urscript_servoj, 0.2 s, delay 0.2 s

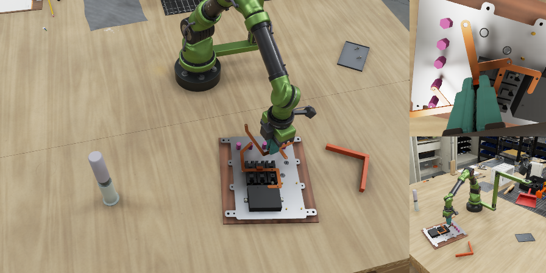R joints -22 32 -10 91 -12 68 68, 448 116 105, 0 0 -100, 98 22 0, 7. Camera 1047 -240 1033, -59 15 -79, 24 97 0
servoj([-0.3832, 0.5585, -0.1761, 1.5817, -0.2158, 1.1853, 1.1949])
rq_move(237)

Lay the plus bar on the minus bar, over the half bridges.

servoj([-0.2903, 0.6387, -0.2747, 1.4943, -0.1436, 1.2054, 1.3610])
rq_move(254)
